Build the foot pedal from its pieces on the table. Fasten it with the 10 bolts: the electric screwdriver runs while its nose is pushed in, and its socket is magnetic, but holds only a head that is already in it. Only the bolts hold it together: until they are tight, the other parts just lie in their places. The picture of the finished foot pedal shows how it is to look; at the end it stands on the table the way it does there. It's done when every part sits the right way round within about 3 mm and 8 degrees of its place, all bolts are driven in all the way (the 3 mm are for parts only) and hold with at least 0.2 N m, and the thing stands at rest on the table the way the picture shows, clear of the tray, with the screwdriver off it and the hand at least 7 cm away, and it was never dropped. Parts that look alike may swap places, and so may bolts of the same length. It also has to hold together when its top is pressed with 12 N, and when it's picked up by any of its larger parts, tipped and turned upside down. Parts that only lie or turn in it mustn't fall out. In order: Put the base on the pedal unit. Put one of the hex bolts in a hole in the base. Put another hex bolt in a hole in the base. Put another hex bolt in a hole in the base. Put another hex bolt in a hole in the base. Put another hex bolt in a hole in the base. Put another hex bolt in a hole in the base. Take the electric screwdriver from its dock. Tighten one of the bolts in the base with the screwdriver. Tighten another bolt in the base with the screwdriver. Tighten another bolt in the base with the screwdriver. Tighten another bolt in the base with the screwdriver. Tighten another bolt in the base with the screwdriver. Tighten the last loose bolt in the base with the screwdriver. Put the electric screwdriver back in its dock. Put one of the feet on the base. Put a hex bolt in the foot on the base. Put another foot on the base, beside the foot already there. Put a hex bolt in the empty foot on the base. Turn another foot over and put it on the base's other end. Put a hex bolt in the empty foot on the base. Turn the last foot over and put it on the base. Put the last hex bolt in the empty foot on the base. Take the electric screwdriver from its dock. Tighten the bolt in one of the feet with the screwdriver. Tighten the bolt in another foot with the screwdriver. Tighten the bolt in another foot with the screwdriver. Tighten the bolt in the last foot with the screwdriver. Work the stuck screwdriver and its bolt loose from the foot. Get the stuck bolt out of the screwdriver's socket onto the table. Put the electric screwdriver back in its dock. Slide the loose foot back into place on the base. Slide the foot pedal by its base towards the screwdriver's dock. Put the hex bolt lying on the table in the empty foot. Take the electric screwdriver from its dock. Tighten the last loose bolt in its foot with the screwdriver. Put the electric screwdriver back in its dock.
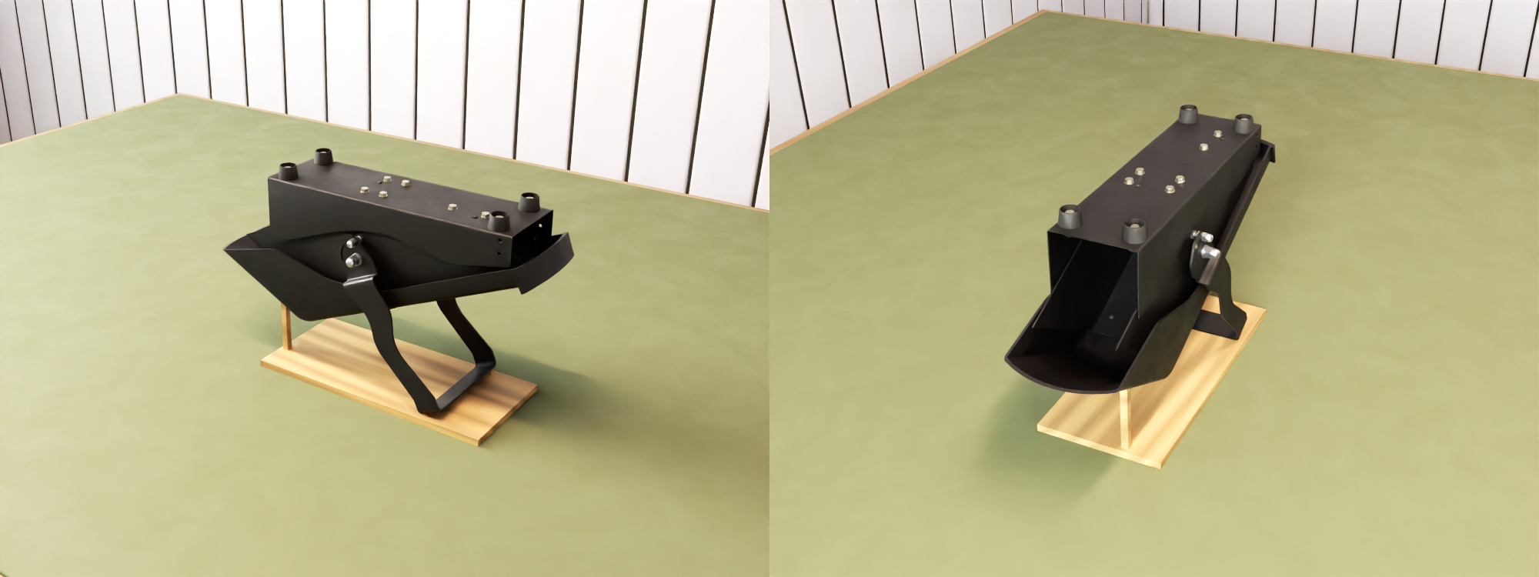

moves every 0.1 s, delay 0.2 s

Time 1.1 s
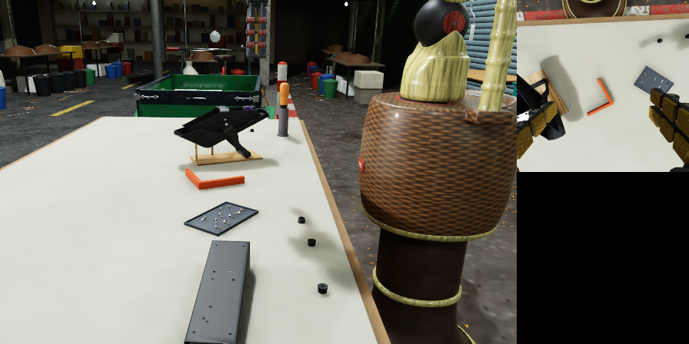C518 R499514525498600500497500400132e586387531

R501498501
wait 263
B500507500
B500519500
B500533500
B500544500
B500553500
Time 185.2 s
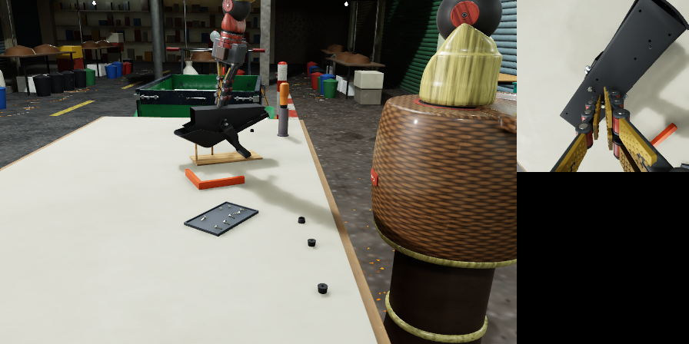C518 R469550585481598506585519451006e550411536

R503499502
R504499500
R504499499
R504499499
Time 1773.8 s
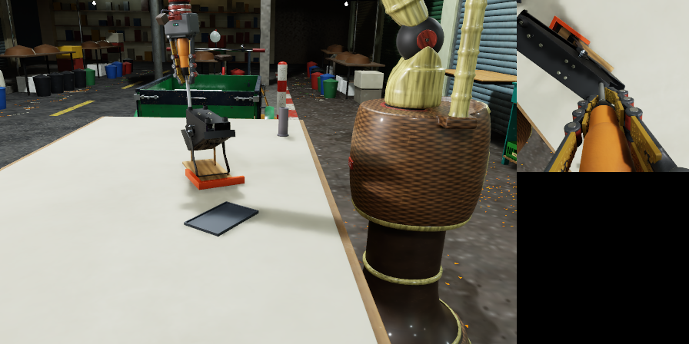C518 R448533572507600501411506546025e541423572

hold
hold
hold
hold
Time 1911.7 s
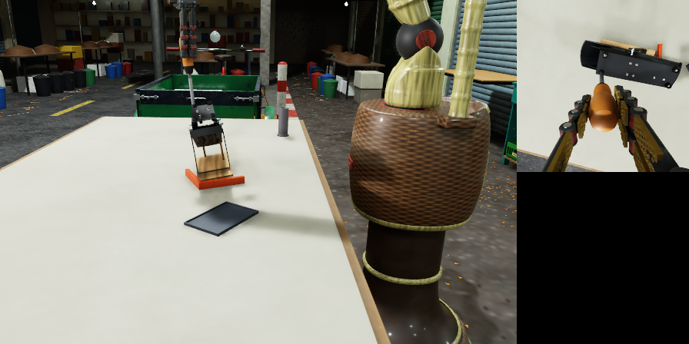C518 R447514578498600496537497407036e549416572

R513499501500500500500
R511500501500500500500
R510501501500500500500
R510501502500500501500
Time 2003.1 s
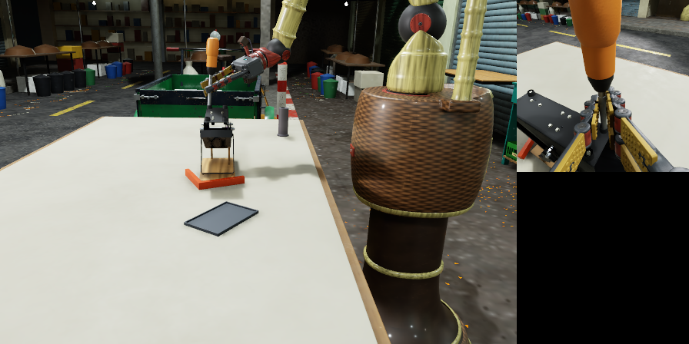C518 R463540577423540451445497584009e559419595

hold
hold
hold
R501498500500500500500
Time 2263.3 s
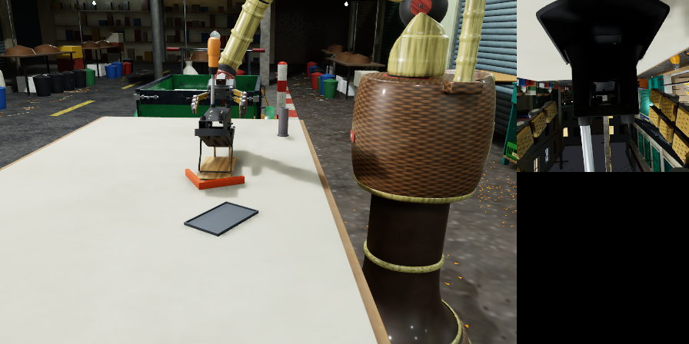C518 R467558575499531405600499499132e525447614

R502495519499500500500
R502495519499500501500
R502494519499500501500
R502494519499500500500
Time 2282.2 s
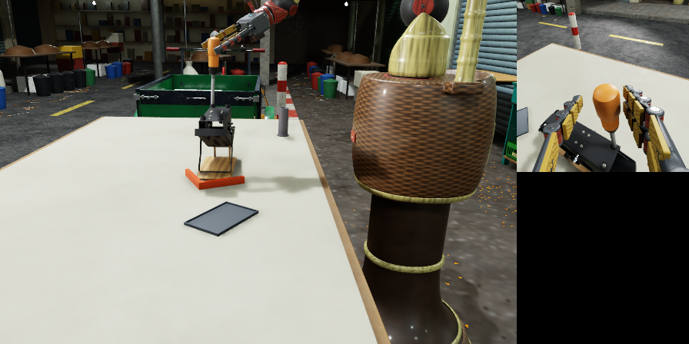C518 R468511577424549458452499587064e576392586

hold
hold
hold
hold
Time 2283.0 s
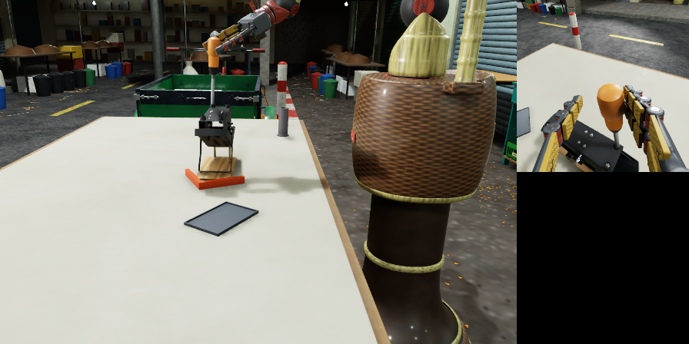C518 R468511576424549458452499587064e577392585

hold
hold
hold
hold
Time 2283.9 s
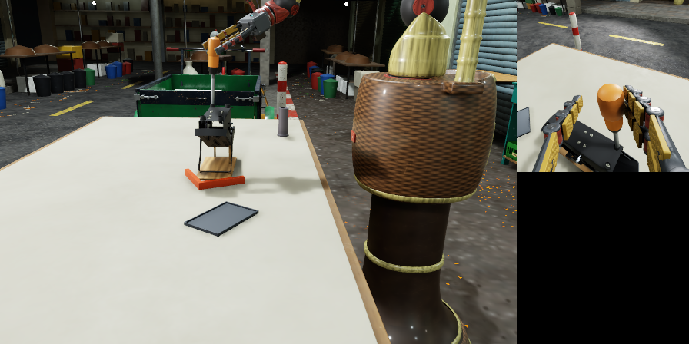C518 R468511575424549458452499587064e577392585

hold
hold
R502498498
R503498497
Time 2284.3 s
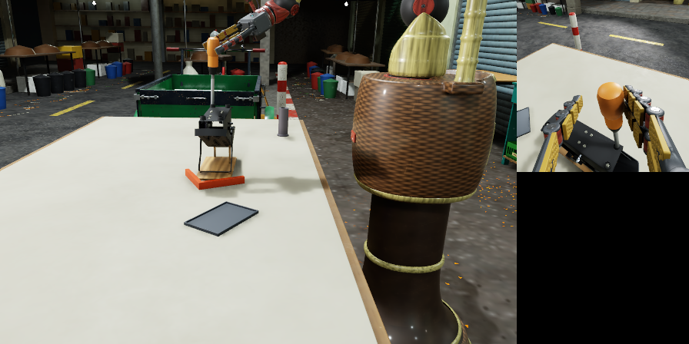C518 R468511576424549458452499587064e577392585

hold
hold
hold
hold
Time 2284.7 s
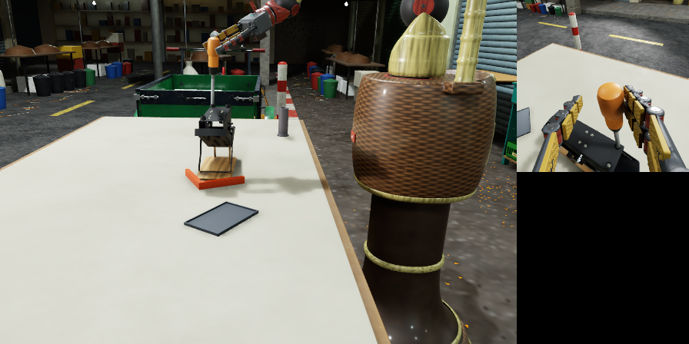C518 R469511575424549458452499588064e578392585

hold
hold
hold
R501498499
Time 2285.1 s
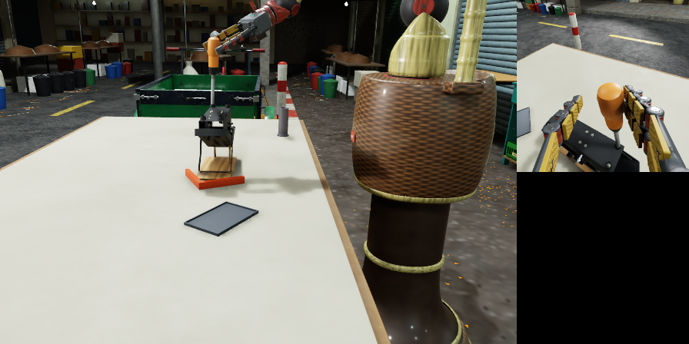C518 R469511575424549458452499588064e578392585

hold
hold
hold
hold
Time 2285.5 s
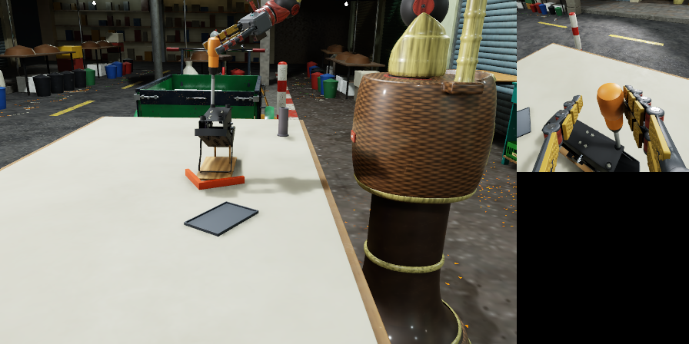C518 R469511575424549458452499588064e578392585

hold
hold
hold
hold
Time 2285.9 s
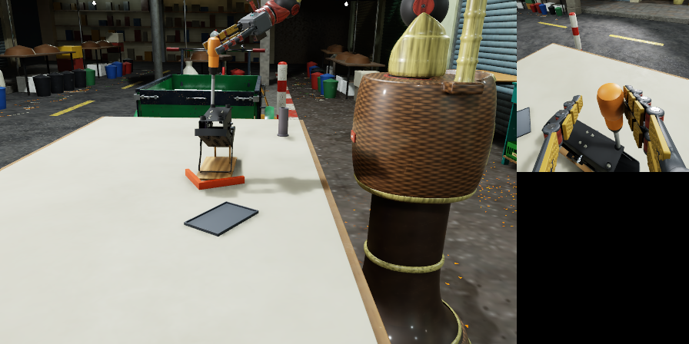C518 R469511575424549458452499588064e578392585

hold
hold
hold
hold
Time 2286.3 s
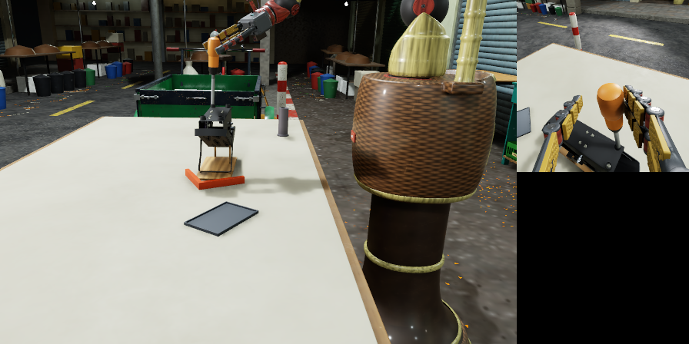C518 R469511575424549458452499588064e578392585

R502498498
hold
R502498498
hold
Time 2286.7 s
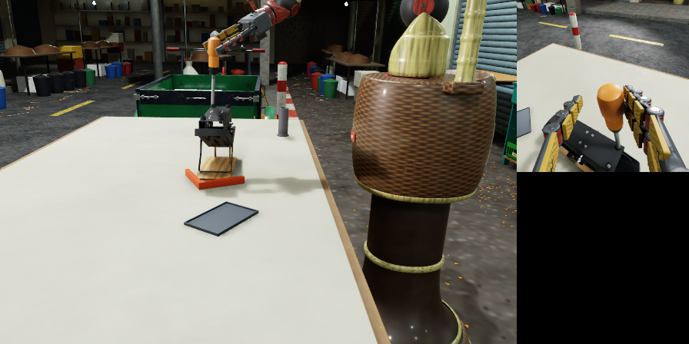C518 R469511575424549458452499588064e578392585

hold
hold
hold
hold
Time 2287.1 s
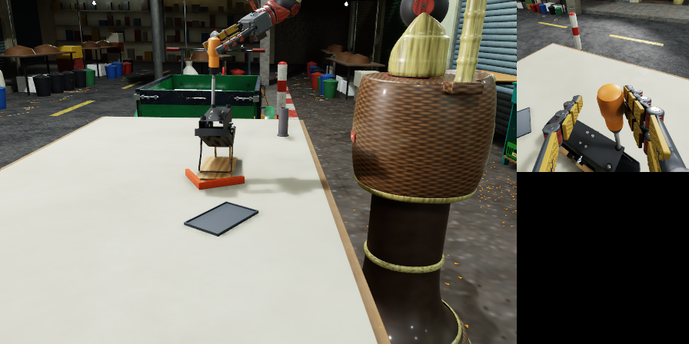C518 R469510575424549458452499588064e578392584

hold
hold
hold
hold
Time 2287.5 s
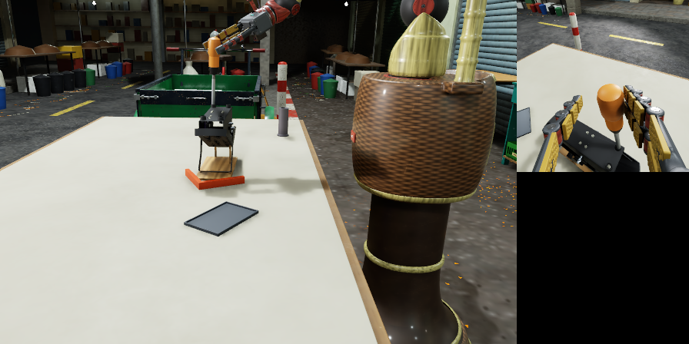C518 R469510575424549458452499588064e578392584

hold
hold
hold
hold
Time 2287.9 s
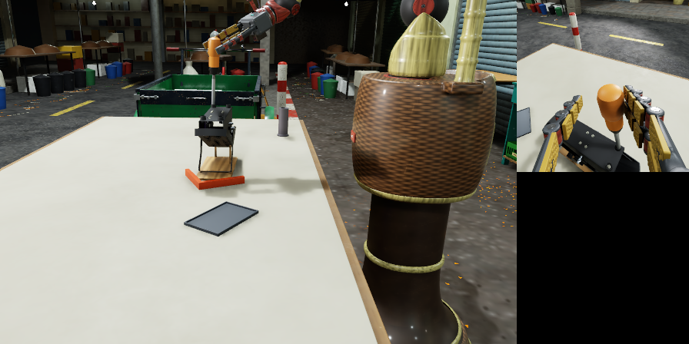C518 R469510575424549458452499588064e578392584

hold
hold
hold
hold
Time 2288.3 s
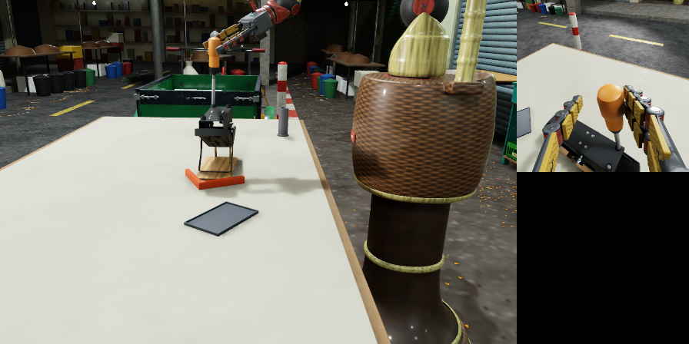C518 R469510575423549458452499588064e578392584

hold
hold
R500498501
R498499506
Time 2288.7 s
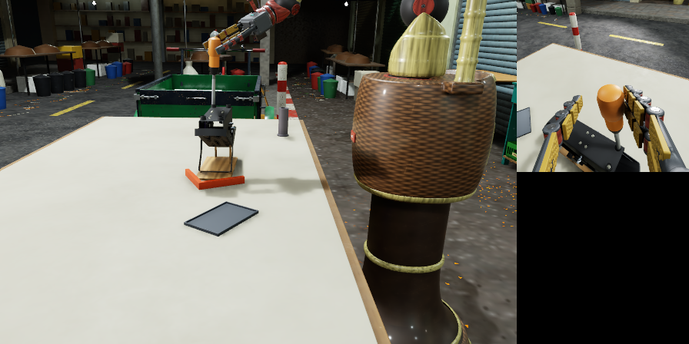C518 R469510575424549458452499588064e578392584

R496499508
R497499507
hold
hold
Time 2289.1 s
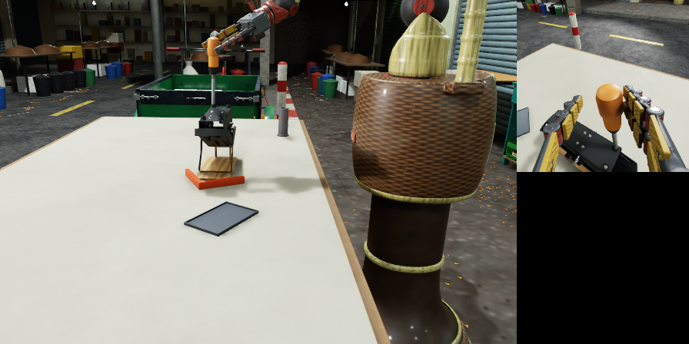C518 R468510577424549458451499587064e577392586

hold
hold
hold
hold
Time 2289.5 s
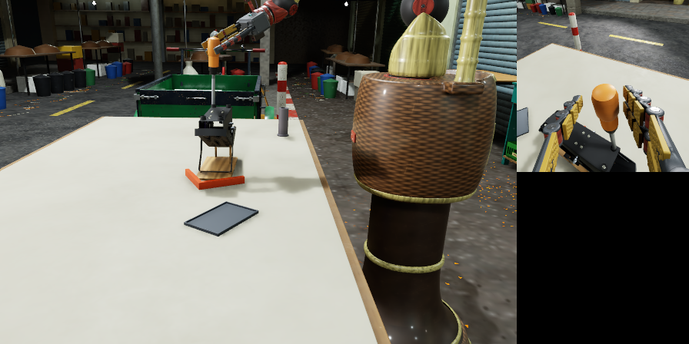C518 R467510577424549458451499587064e576392586

hold
hold
hold
hold
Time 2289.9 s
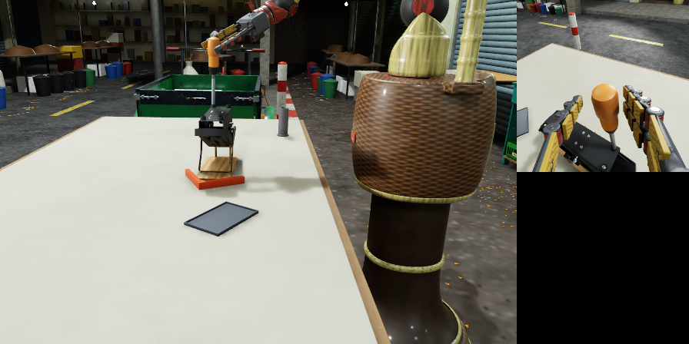C518 R467511577424549458452499587064e576392586

hold
hold
hold
hold
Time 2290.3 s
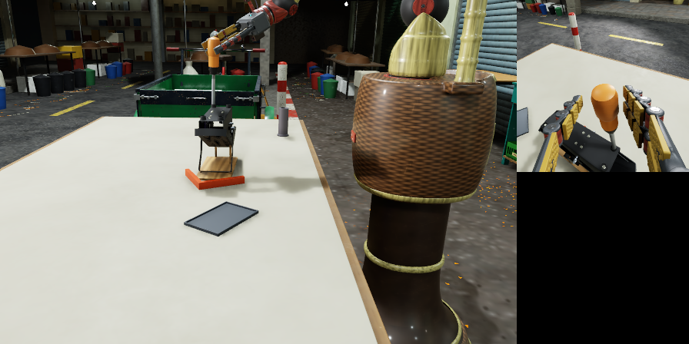C518 R467511577424549458452499587064e576392586

hold
hold
hold
hold
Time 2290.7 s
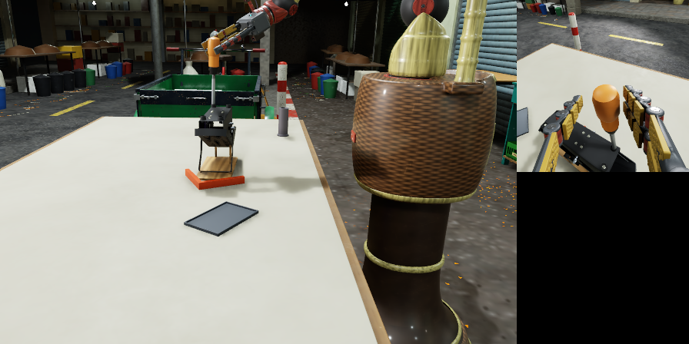C518 R467511577424549458452499587064e576392586

hold
hold
hold
hold
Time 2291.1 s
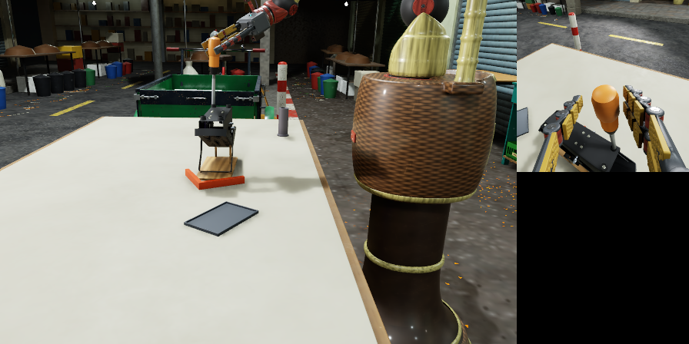C518 R467511577424549458452499587064e576392586

hold
hold
hold
hold
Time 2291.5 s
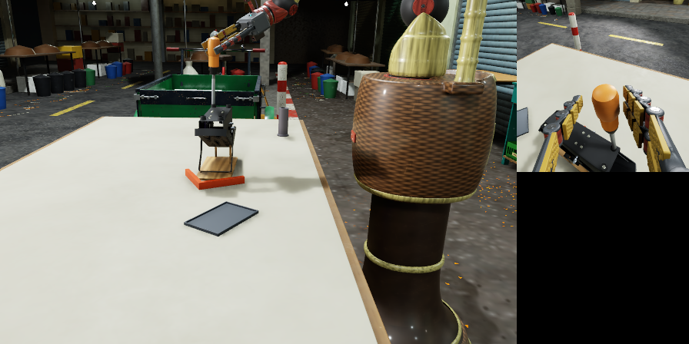C518 R467511577424549458452499587064e576392586

hold
hold
hold
hold
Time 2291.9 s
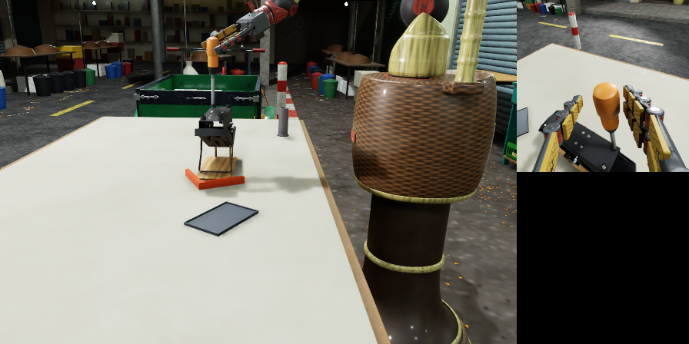C518 R467511577424549458452499587064e576392586

hold
hold
hold
hold
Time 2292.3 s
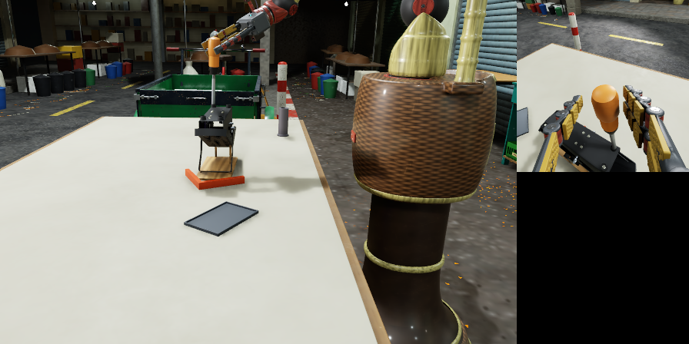C518 R467511577424549458452499587064e576392586

hold
hold
hold
hold
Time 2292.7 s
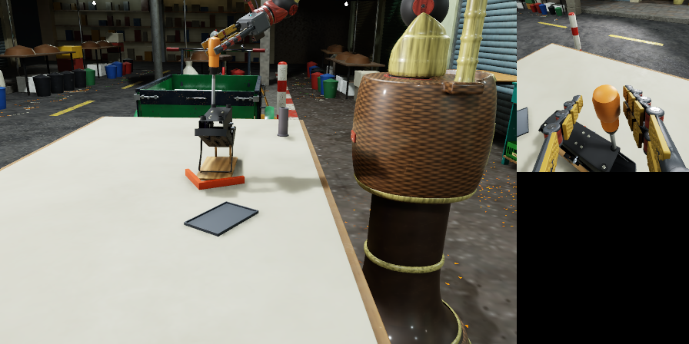C518 R467511577424549458452499587064e576392586

hold
hold
hold
hold
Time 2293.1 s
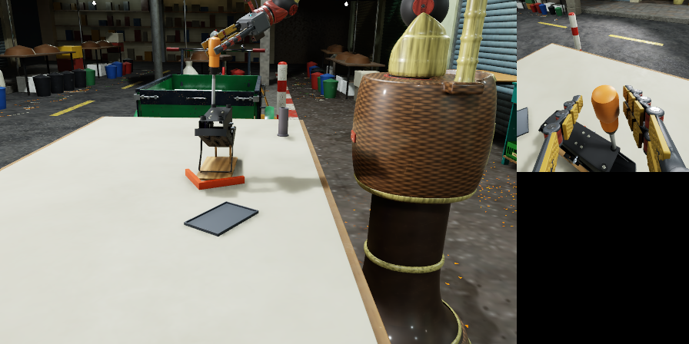C518 R467511577424549458452499587064e576392586

hold
hold
hold
hold
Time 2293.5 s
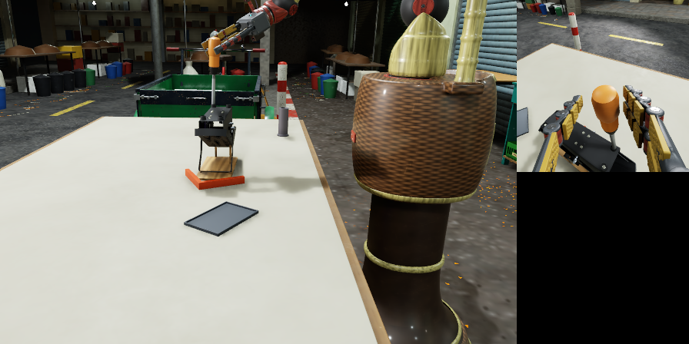C518 R467511577424549458452499587064e576392586

hold
hold
hold
hold
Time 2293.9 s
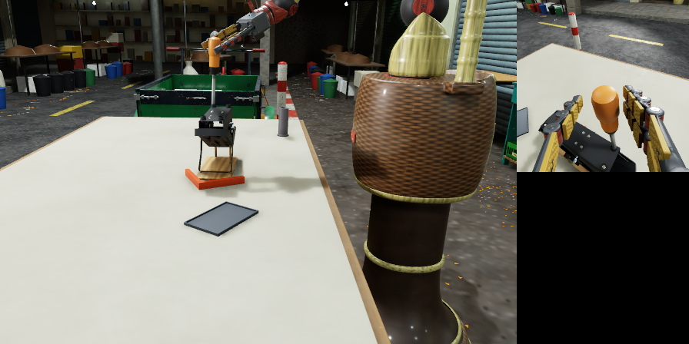C518 R467511577424549458452499587064e576392586

hold
hold
hold
hold
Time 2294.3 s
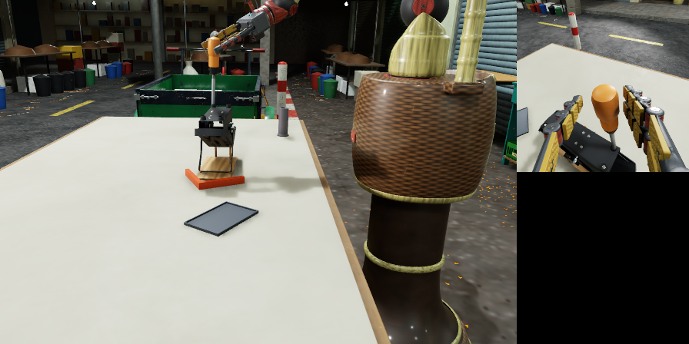C518 R467511577424549458452499587064e576392586

hold
hold
hold
hold
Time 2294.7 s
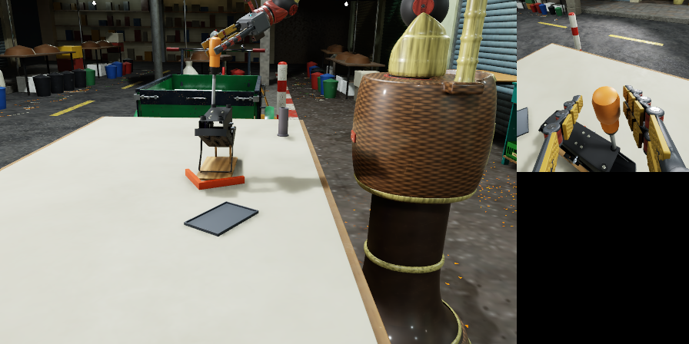C518 R467511577424549458452499587064e576392586

hold
hold
hold
hold
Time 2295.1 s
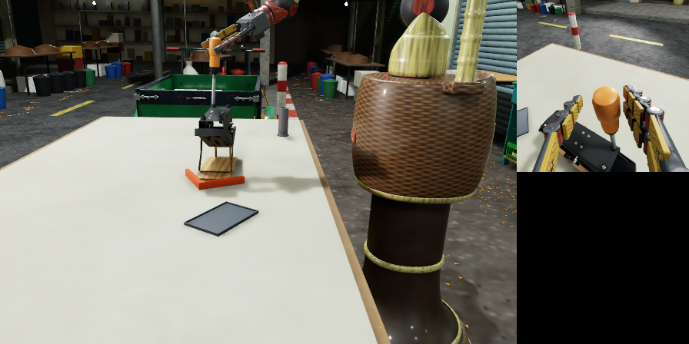C518 R467511577424549458452499587064e576392586

hold
hold
hold
hold
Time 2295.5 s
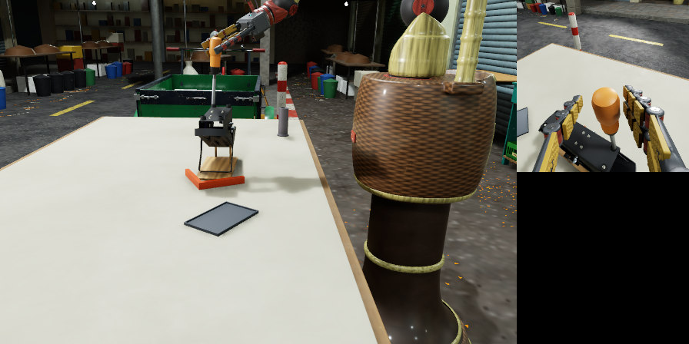C518 R467511577424549458452499587064e576392586

hold
hold
hold
hold
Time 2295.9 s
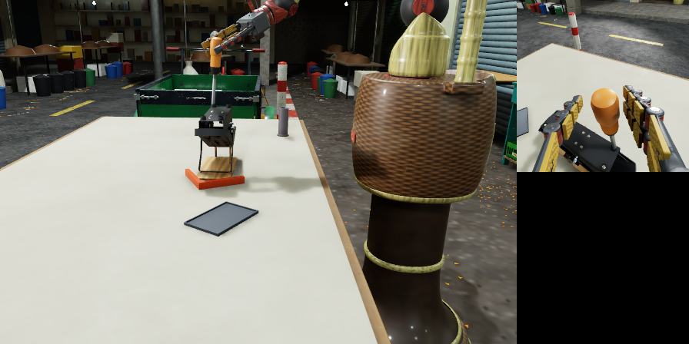C518 R467511577424549458452499587064e576392586

hold
hold
R502498500500500500506
R503494500501500498500
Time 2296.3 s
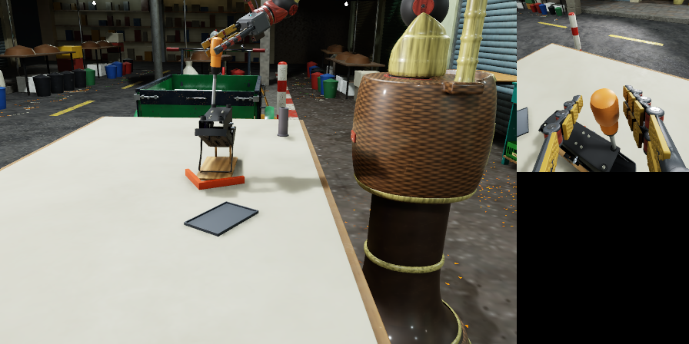C518 R467511577424549458452499587064e576392586

R504489501502500496500
R506482502504500493500
R507477504506500491500
R508474504507499489500
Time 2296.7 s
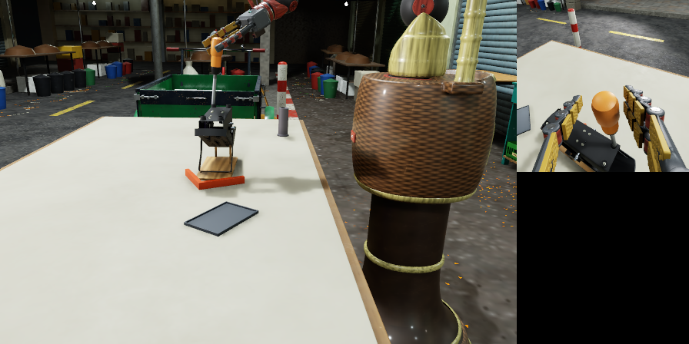C518 R468508577426553459452499587068e578390585

R509475504507499487500
R508477504509496485500
R506478504510493484510
R504482504512488482500
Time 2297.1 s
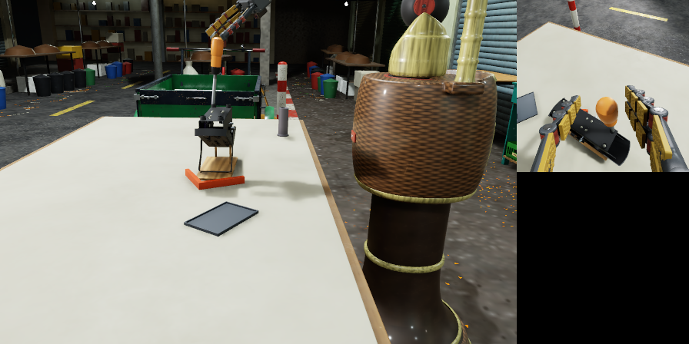C518 R472499579435567464451499587070e586382581

R502486503514485480500
R501489503517482479500
R501491502519481480500
R502492502520479482500
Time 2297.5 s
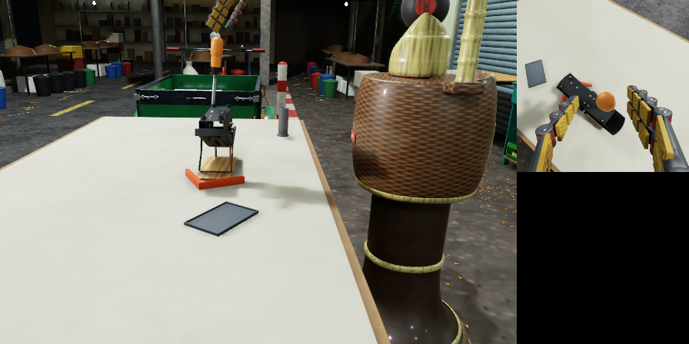C518 R473494581460586469437499578080e585376579

R502492501520477484500
R501493500517473488500
R500496499514468491500
R499498499509463494500
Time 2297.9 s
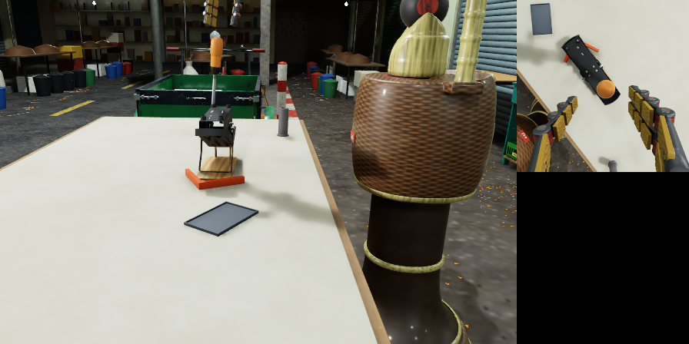C518 R474491582489599487417498555080e576377577

R498500498506460496500
R498501498503458498500
R498501498502457499500
R499501498502458499500
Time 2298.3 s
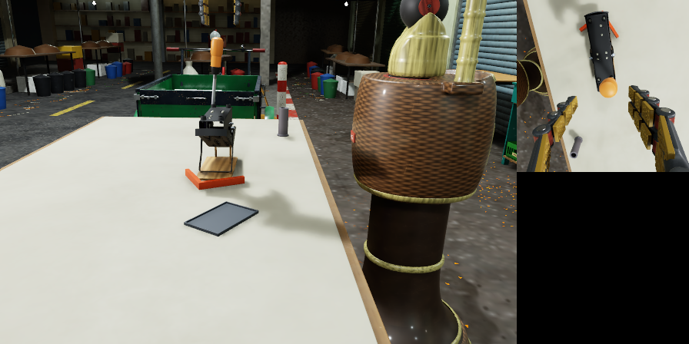C518 R474491582501600497400501507080e569380575

R499501498503458499500
R499501498503457500500
R498501498503457500500
R498501498503457500500
